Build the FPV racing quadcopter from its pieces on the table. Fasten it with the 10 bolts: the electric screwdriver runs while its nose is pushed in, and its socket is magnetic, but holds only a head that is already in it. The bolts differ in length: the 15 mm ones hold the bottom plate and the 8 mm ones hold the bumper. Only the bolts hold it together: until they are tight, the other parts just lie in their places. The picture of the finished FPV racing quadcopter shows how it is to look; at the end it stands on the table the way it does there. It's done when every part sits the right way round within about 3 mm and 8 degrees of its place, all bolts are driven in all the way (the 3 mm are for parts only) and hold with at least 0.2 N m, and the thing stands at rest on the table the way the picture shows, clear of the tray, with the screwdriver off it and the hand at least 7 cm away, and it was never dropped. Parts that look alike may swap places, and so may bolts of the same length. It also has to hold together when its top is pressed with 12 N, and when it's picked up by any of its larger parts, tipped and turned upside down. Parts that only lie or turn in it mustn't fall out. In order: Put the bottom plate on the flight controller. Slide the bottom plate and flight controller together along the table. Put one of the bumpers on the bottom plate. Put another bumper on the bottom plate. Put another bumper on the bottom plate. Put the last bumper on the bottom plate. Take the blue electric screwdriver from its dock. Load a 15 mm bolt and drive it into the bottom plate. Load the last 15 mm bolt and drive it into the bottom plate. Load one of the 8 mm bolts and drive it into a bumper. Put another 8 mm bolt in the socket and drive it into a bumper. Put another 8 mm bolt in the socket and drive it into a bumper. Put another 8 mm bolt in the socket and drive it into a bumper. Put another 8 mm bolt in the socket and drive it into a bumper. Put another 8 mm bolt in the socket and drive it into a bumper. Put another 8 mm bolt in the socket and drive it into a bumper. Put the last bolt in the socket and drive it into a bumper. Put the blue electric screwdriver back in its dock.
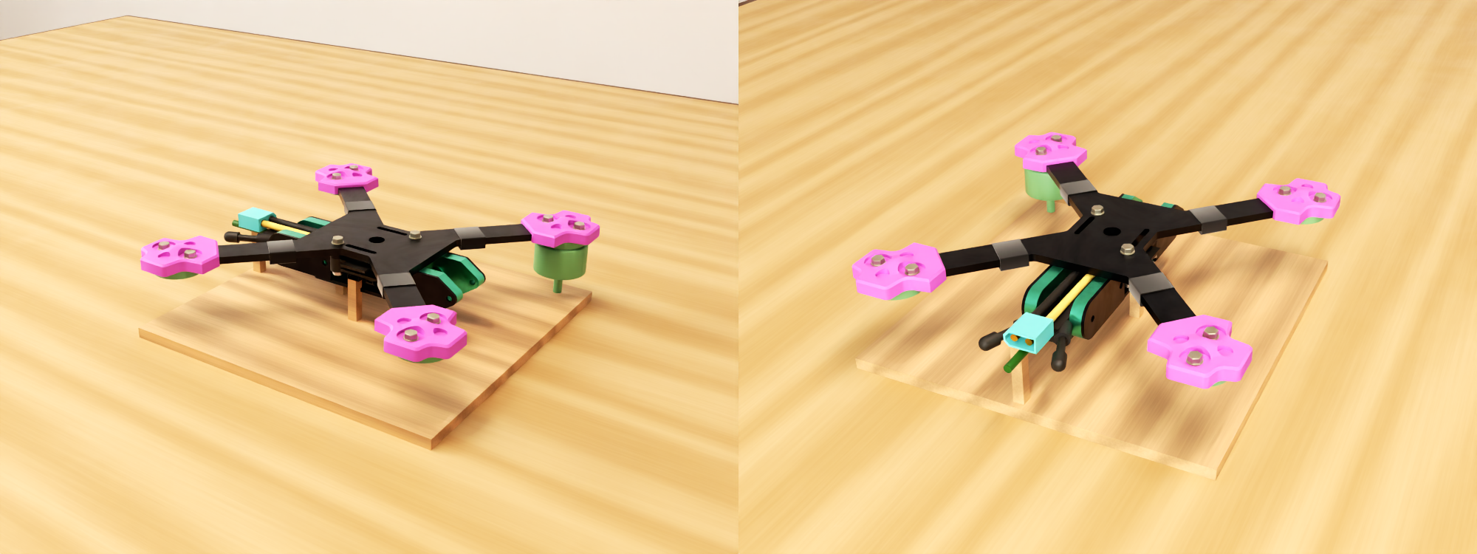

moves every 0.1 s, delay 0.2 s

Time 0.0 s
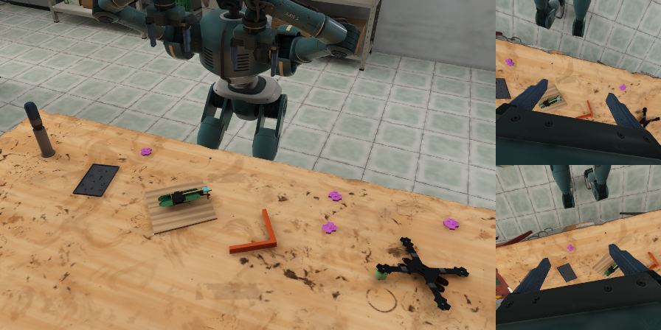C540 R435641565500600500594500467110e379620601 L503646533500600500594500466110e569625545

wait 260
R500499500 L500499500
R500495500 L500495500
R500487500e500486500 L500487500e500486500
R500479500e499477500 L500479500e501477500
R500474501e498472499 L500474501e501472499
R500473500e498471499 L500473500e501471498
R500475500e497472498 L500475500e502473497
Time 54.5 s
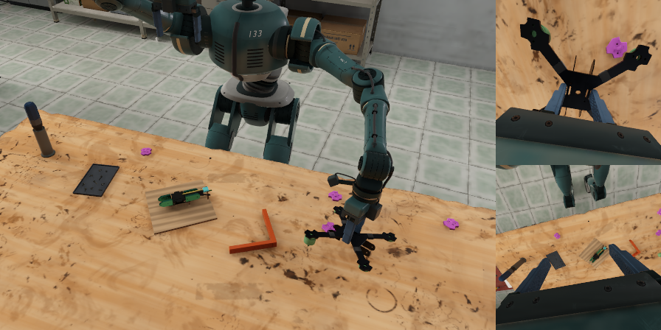C540 R448621540500600500594500467110e393602577 L566710429488598486565519574044e583644510

R495495500 L475477512502492500500
R489506501e493499511 L468476515503489500500
R483522501e485500521 L463482516503489500500
R479535501e482501527 L460490517502489500500
R477541501e480506525 L457495518502488500500
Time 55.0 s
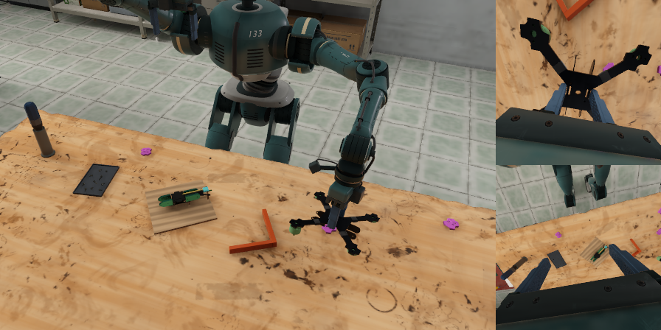C540 R444622540500600500594500467110e392599580 L554701435490599488554516583044e585638511

R476543501 L457499519502488500500
R476543500 L457500519502489500500
R477544499e481523510 L456501520502489500500e483493494
R478543499 L457500520502489500500
R478544501 L456498520502488500500
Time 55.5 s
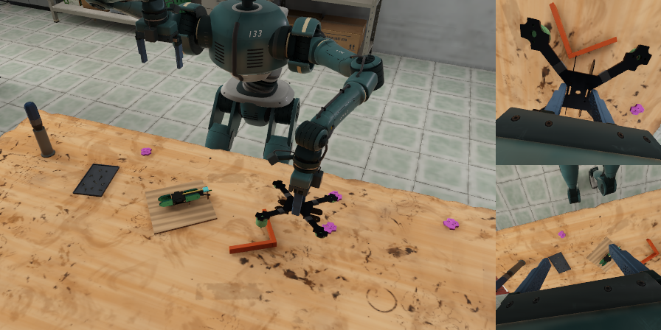C540 R430647540500600500594500467110e379608592 L528700446494599490532512594044e578633509

R479543501 L456498520502488500500
R478544501e487521511 L456499520502489500500e473493494
R478544500 L457500520502489500500
R478543500 L457499520502489500500
R477544500 L456500520502489500500
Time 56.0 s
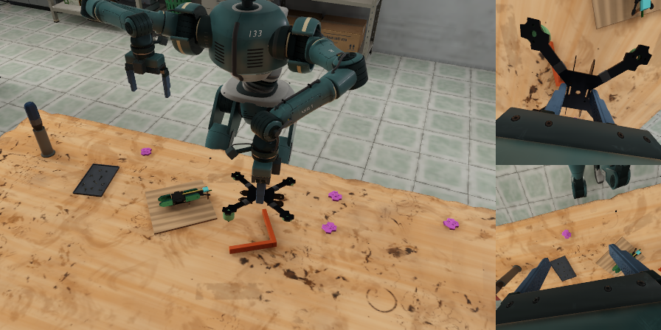C540 R419670540500600500594500467110e372619597 L506699456496600492513508599044e567631506

R476544500 L456499520502488500500e466497498
R475541500 L458500521502489500500
R477535500 L458500520502489500500
R483525500 L457501521502489500500
R489514500 L458500520502489500500e461497505
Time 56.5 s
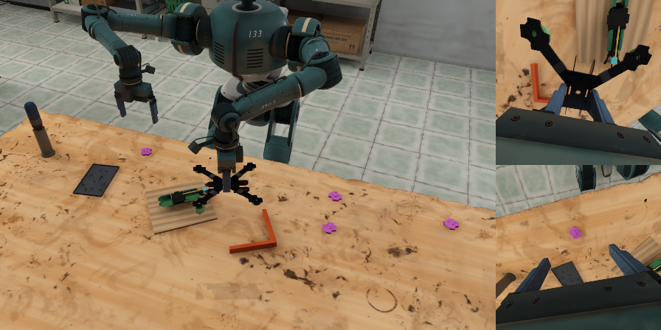C540 R405695540501600500594500467110e366633604 L479699468498600496489503599044e545630504

R495506500 L463500518502491500500e457481512
L467499515501492500500e454471520
L471502512500492500500e456477522
L473506511501492500500e460489520
L482509508501495500500
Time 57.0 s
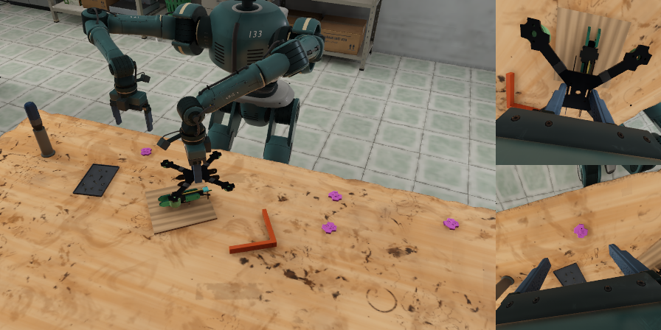C540 R402699540500600500594500467110e366635605 L459700478500600499471501596044e521621512

L493511504e488502505
L500508501
L500502500
hold
hold
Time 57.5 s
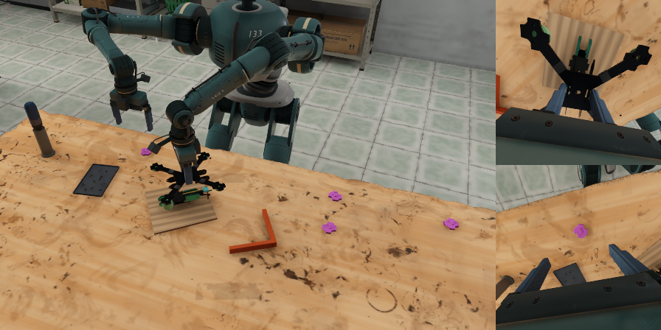C540 R402699540500600500594500467110e366635605 L454704480499600500467500594044e514621515

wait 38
L496502498498500499500
L490508495494501498500
L486512495492502497500e478509511
L485513494492502497500
L488511495494502498500
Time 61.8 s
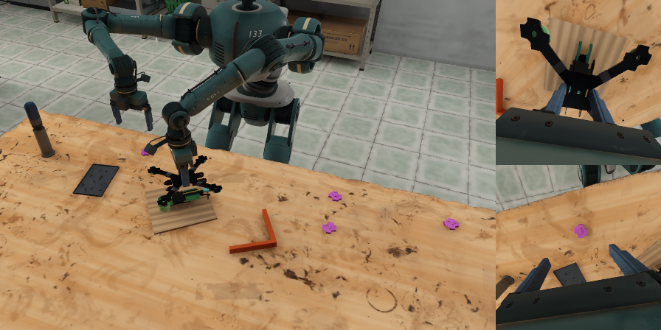C540 R402699540500600500594500467110e366635605 L451707479502600495468506594044e511623516

L494511497497501499500e490507505
L498508499498501500500
L500504500
hold
hold
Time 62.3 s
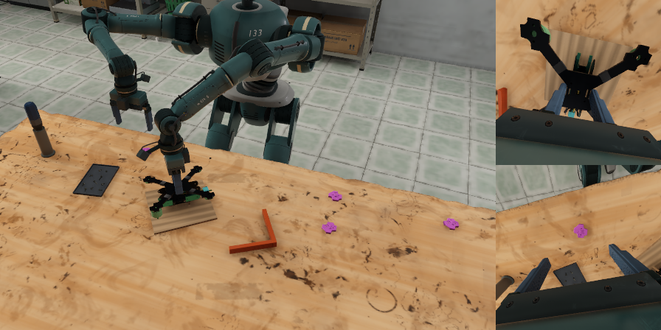C540 R402699540500600500594500467110e366634605 L447713477504599487471514595044e503628520

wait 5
L500500500
L499502500
L499503499
L500503499
L500502499
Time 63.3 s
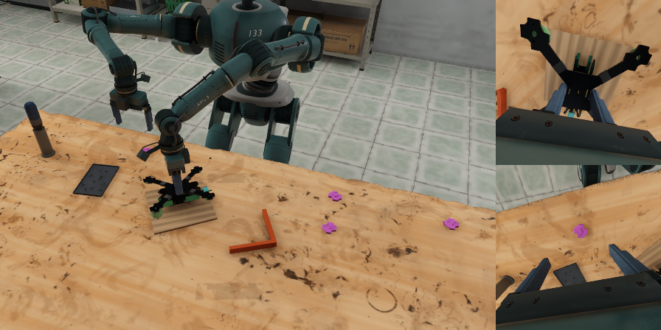C540 R402699540500600500594500467110e366634605 L447713477504599487470514595044e503629520

L500501498
L500500498501500500500e503507496
L501500498503500501500
L501500497505500502500
L501500497507500503500
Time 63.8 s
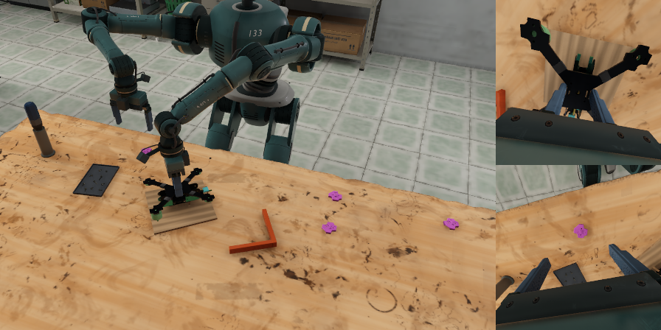C540 R402699540500600500594500467110e366634605 L447714476504599488471513595044e503631519

L501501498507500503500e507513493
L502501498505500504500
L502501499501500505500
L501501500498500506500e515493492
Re500500500 L499500501498500505500
